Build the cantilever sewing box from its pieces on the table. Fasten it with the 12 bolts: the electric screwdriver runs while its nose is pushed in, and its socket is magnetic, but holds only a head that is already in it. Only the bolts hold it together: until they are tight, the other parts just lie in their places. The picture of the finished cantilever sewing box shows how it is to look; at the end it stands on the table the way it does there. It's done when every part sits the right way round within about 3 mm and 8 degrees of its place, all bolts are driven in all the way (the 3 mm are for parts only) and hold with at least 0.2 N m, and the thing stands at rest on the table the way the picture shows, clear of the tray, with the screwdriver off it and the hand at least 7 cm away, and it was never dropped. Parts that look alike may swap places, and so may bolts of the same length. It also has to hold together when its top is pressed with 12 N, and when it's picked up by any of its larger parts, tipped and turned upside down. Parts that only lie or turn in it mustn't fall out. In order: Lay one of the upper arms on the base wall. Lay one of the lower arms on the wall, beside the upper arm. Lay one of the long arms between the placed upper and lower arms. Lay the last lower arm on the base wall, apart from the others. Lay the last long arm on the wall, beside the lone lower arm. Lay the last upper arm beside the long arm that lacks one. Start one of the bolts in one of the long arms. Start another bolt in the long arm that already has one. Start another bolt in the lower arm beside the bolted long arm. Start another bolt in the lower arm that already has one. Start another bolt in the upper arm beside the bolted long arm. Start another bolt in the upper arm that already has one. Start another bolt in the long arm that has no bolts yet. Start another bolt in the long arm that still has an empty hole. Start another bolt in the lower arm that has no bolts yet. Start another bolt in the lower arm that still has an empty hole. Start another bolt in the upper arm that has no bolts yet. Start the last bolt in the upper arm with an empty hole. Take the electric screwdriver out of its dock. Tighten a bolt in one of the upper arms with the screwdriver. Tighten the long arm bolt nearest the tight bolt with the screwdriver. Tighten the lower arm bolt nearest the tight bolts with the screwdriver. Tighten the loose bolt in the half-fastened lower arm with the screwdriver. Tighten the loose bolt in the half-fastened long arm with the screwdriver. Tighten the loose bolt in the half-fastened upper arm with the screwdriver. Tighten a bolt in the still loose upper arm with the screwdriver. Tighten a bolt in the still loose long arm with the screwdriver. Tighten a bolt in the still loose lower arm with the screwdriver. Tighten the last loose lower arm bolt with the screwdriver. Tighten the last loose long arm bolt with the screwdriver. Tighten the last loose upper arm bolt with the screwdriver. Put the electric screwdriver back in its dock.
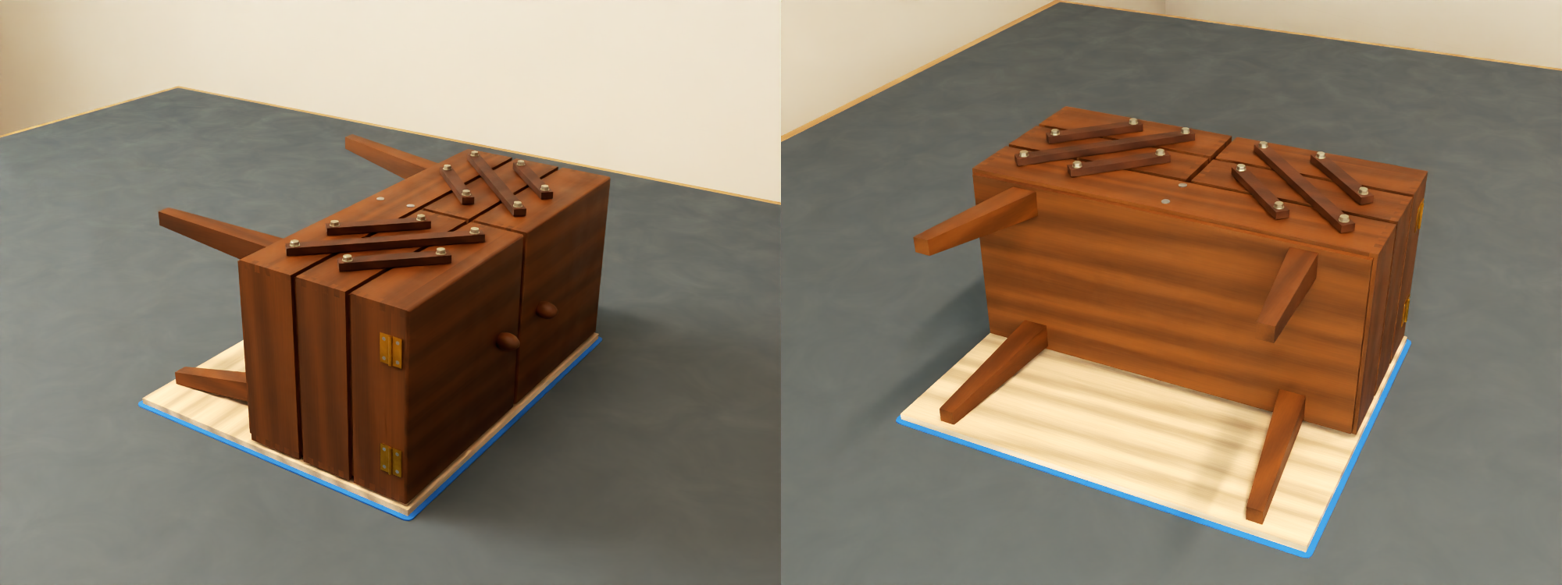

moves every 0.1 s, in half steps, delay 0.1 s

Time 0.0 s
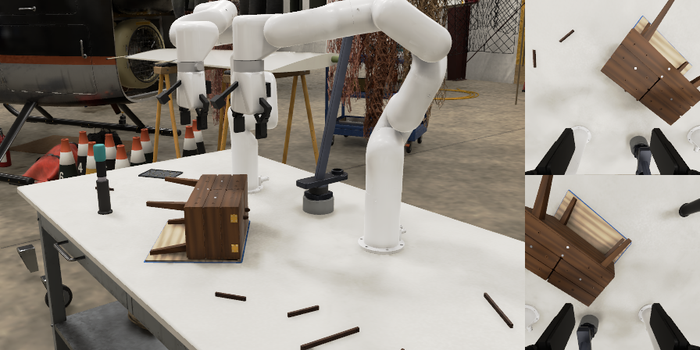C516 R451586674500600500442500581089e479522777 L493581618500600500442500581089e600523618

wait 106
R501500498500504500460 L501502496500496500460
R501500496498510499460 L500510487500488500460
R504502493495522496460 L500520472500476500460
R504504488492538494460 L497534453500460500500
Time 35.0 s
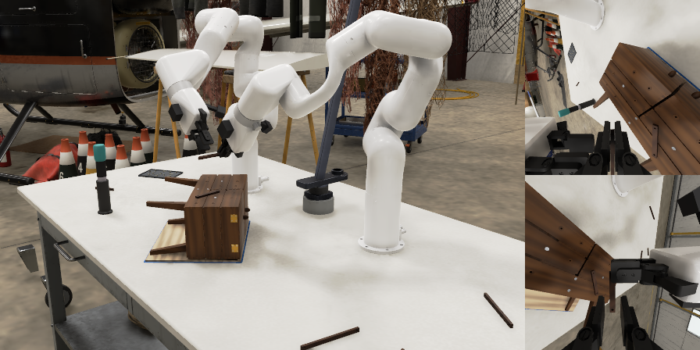C516 R462592643541571443541429442021e484521768 L475597641458571557541571442005e599522624

hold
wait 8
R501502498
R505510494
R506516489
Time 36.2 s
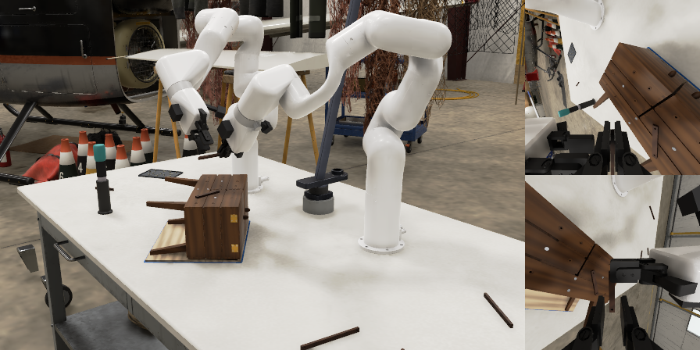C516 R462592643541571443541429442021e484521768 L475597641458571557541571442005e599522624

R509518486
R506514487
R509514486
R506512489
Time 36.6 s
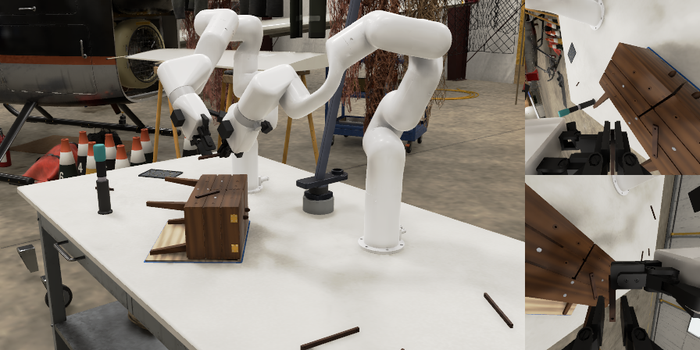C516 R464595640541571443541429442021e483520765 L475597641458571557541571442005e599522624

R508510494
R504504495
R503502497
hold
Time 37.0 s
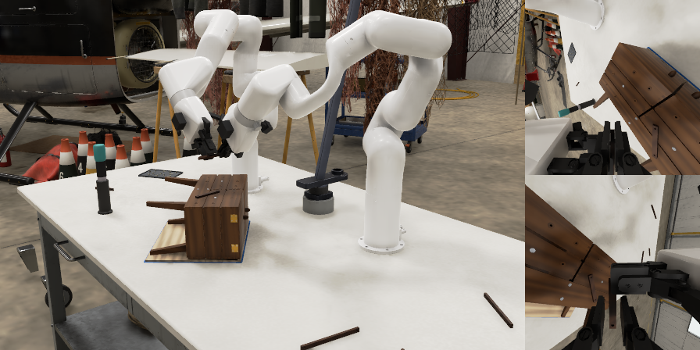C516 R465597639541571443541429442021e483520763 L475597641458571557541571442005e599522624

hold
R500500500500500500480
hold
hold
hold
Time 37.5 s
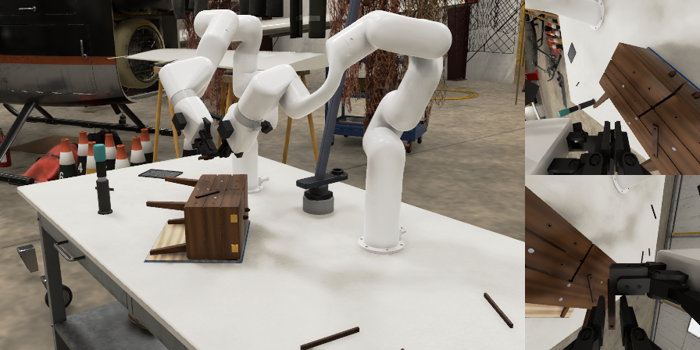C516 R465597639541571443541429442015e483520763 L475597641458571557541571442005e599522624

hold
hold
R500500500
hold
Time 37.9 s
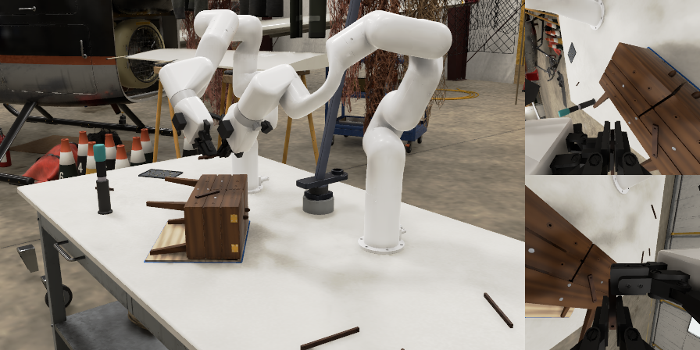C516 R465597639541571443541429442009e483520763 L475597641458571557541571442005e600523624

hold
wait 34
L500500500500500500514
hold
hold
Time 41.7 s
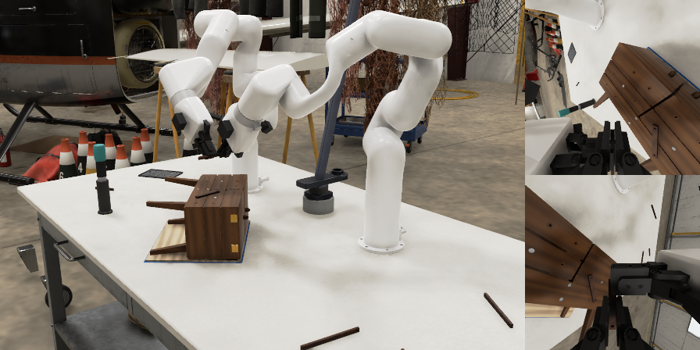C516 R465597639541571443541429442008e483520763 L475597641458571557541571442008e599523624

hold
hold
hold
L503494497
L508484491
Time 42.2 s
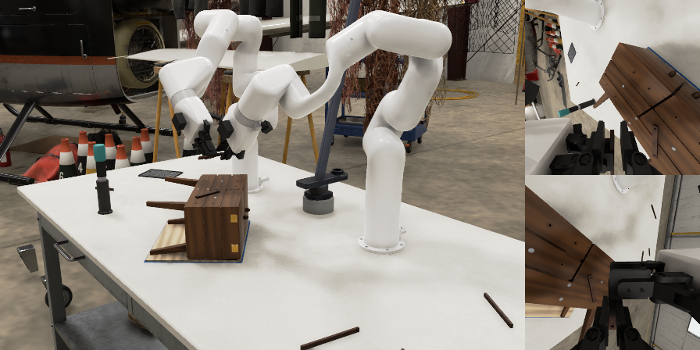C516 R465597639541571443541429442008e483520763 L475597641458571557541571442020e599522624

L515474476
L525466456498500499500
R501502496503500503500 L535474438495500496500
R506506487509498508500 L540494419489502494500
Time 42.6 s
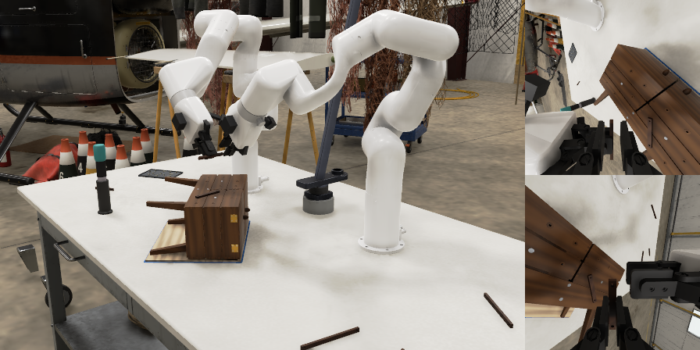C516 R465597639541571443541429442008e483520763 L478593636458571557541570442020e604524624

R513512472519496518500 L543522409486504491500
R520520457531496528500 L545532400486502491500
R526524446541494536500 L543534403485502490500
R531528437548492539500 L542534400485502490500
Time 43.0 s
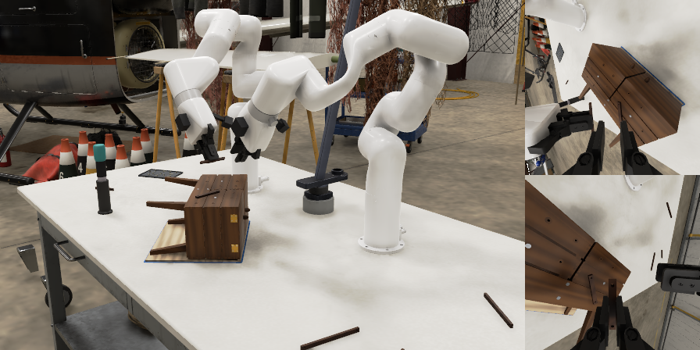C516 R467600633534582454550443435008e482520756 L487595618462577551543563436020e607525626

R529530436550490540500 L543532403485504490500
R527532442547490538500 L545532400486502489500
R518534453539494532500 L541530405485502490500
R513536465526496521500 L541532405485502490500
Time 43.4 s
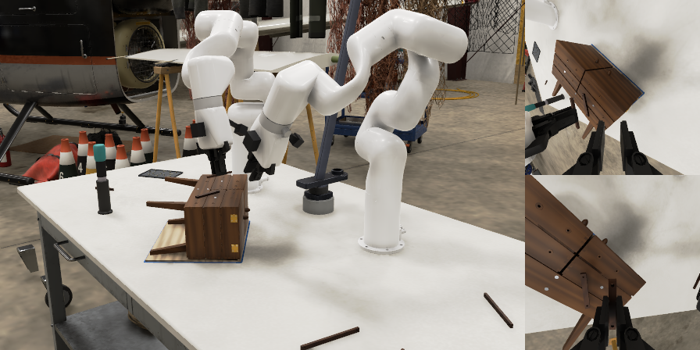C516 R473606621510599487565483426008e481525733 L496601598468584543546554429020e603524627

R509536479516498513500 L543532406483504489500
R502524491 L545532407483504489500
R500512497502500501500 L543532409485502490500
L539534411485502490500
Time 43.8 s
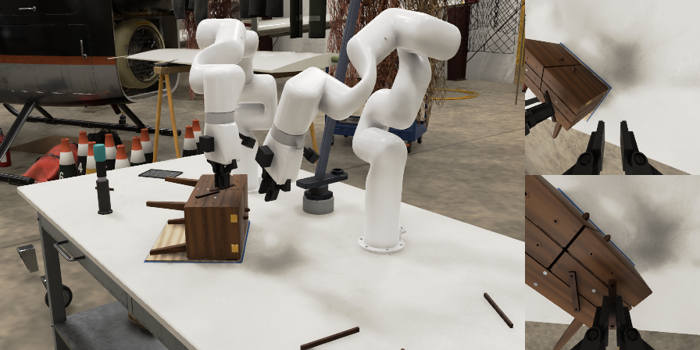C516 R475612616500600500567500426008e481531721 L505608578475591534548542423020e597522625

L539536408485502490500
R502500501 L538536409485502490500
L541534405485502490500
L539532408485504490500
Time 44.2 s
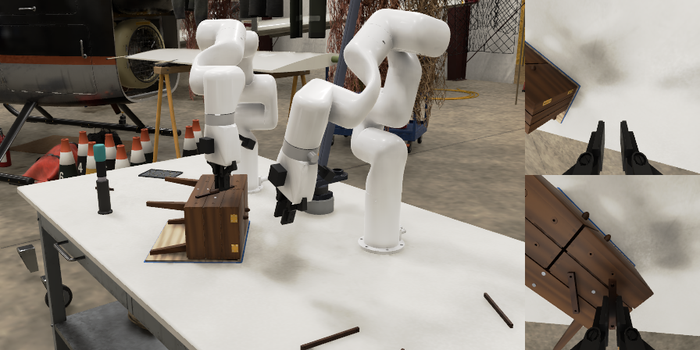C516 R475613616500600500567500426008e481531720 L514615558481595525550531419020e588521622

L541532409485502490500
L542534408485502490500
L543534406485502490500
L544532405485502490500
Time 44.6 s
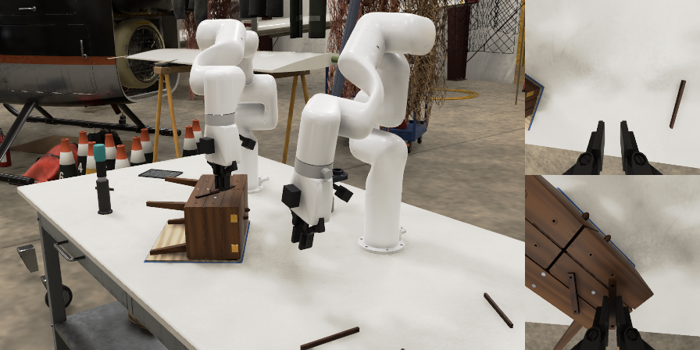C516 R475613616500600500567500426008e481531721 L523622539489598515549519415020e577521616

L543534406485502490500
L543536409485502490500
L536540421486502491500e444522465
L529548439489502494500
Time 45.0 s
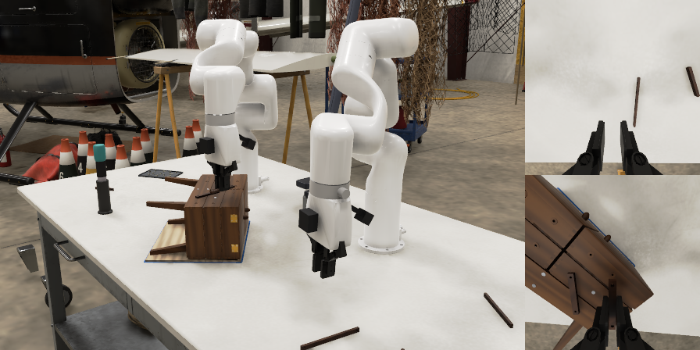C516 R475613616500600500567500426008e481531721 L532630519496600505549506413020e565524608

L516552459493502496500
L508550481
L498540493
L499530502498500499500
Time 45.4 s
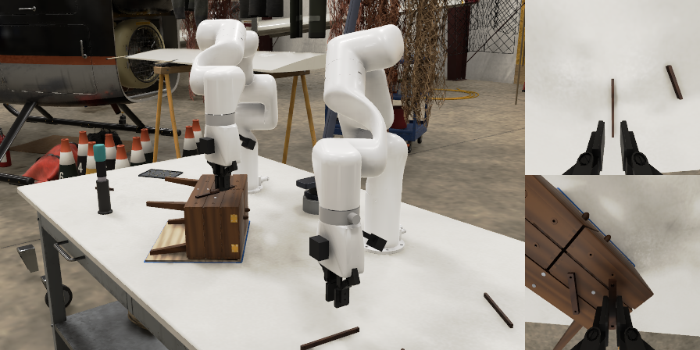C516 R475613616500600500567500426008e481531721 L536640509499600500548501412020e556529601

L496516502
hold
hold
hold
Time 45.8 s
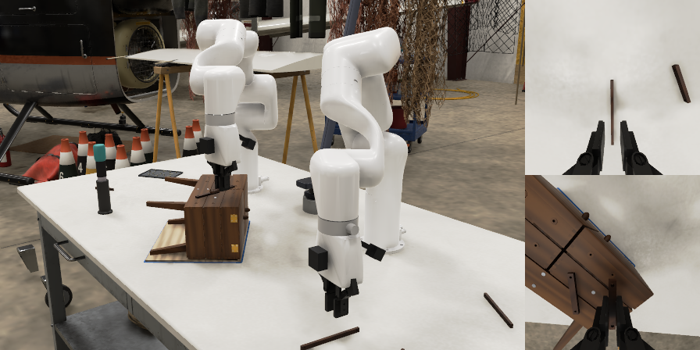C516 R475613616500600500567500426008e481531721 L536644509500600500548500412020e554530599

hold
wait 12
R500508500 L502508501
R498518499 L503520503
R497526500500498500500 L506536505
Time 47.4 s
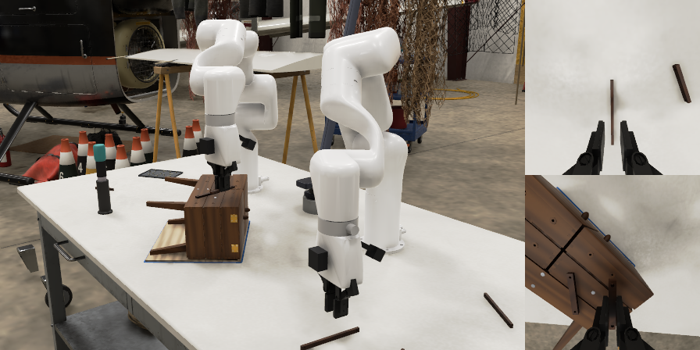C516 R475614616500600500567500426008e481531720 L536645509500600499548500412020e554530599

R498524499 L508542506
R500518500 L508542506
R502516501 L506534502
R502510501 L500524500
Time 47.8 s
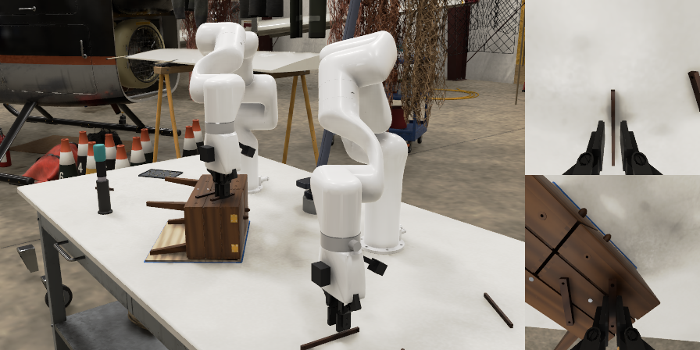C516 R474619616500600500568500426008e481532719 L537653510500600500548500412020e552532597

R500506500 L502520501
R500504500 L498514499
R500504500 L500512500
L498506499
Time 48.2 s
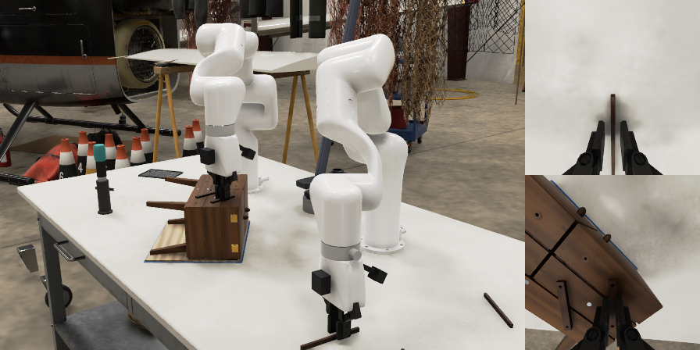C516 R475620616500600500568500426008e481532719 L538657511500600500548500412020e550534595

hold
hold
R500502500500500500514 L500500500500500500480
R500502500500500500512
hold
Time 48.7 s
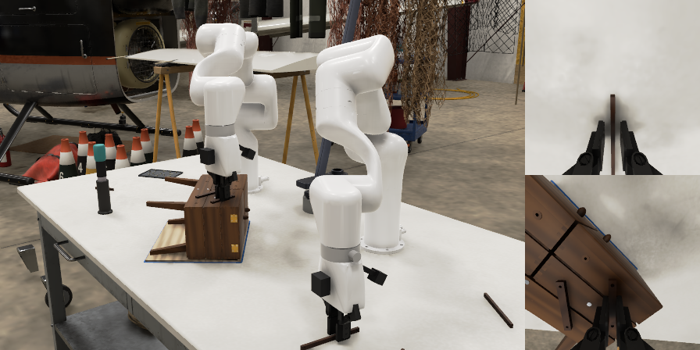C516 R475620616500600500568500426008e481532719 L538657510500600500548500412020e550534594

hold
hold
hold
hold
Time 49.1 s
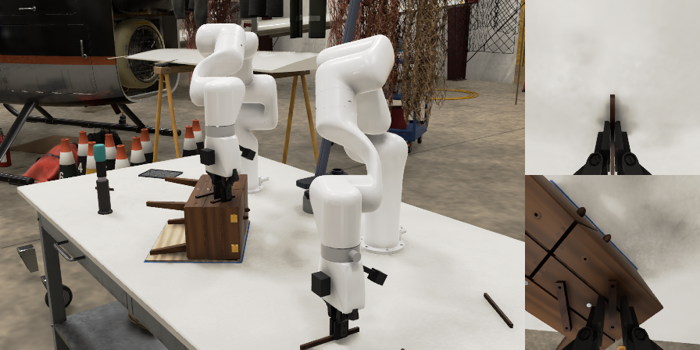C516 R475620616500600500568500426020e481532719 L538658510500600500548500412004e550534594

hold
hold
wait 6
R500492500 L500492500
R500480500 L500478500
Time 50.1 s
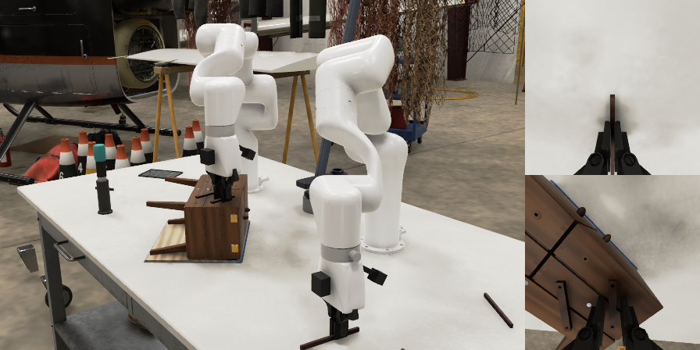C516 R475620616500600500568500426021e481532719 L538657510500600500548500412004e550534594

R495462506495502496500 L497458503
R490452518488502490500 L495444509502500501500
R481446539475504483500 L487440525505498504500
R475446559463506472500 L478442549509498505500
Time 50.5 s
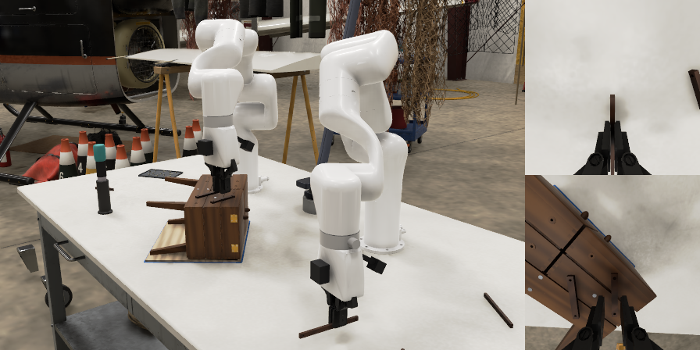C516 R474614617503600496567495426021e481529724 L537650511499600499548500412004e553531598

R469444570455510466500 L466450573512498507500
R467448576455510463500 L461456589514498509500
R473448568458506463500 L459460595515498510500
R470454558463506467500 L456462595517498511500
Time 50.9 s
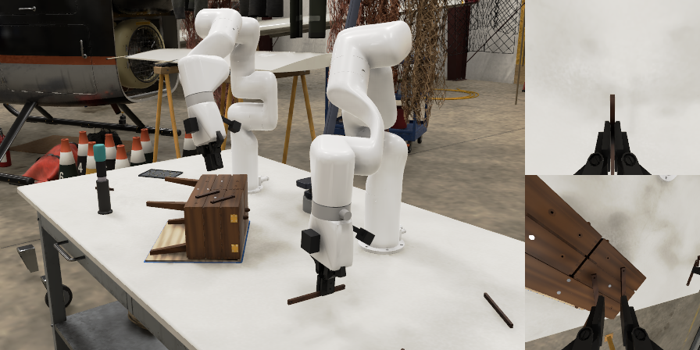C516 R468602631523591467558460429021e482521750 L531639525494600507549509413004e564524608

R476460548469506472500 L457460594517496511500
R482468537476504478500e500502554 L457460594517498511500
R489478527484502485500 L456458595517498511500
R492488516490500490500 L454460597517498511500
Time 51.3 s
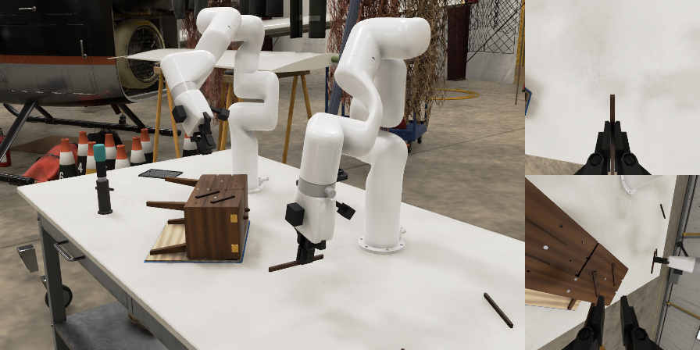C516 R463593641538575446545434440021e484520766 L522631545487598517550521416004e577521616

R499494507 L457462594516498508500
R497498503498500499500 L455462593516498508500
L451458595517498511500
L455462593517496511500e548506514
